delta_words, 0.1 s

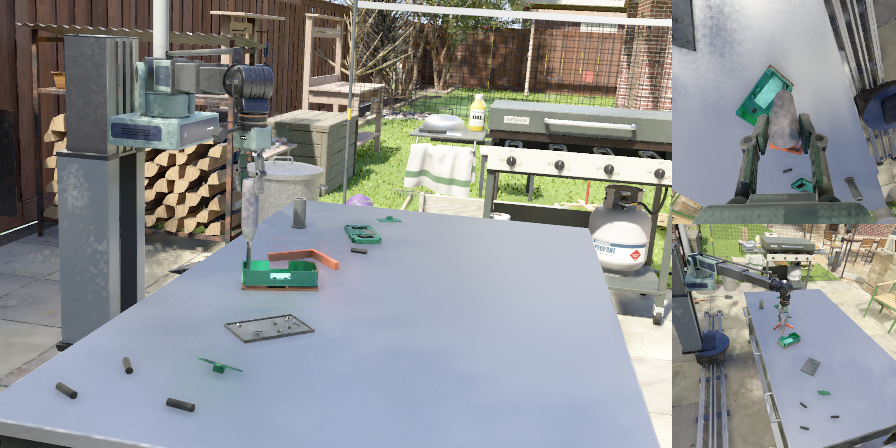R -172 334 1760, 0 100 -1, -75 1 66, 37. Base. Camera 555, 1 23 97, 100 -5 0

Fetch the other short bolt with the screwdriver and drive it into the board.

R left 1 near 1 tipaway 0 close 37
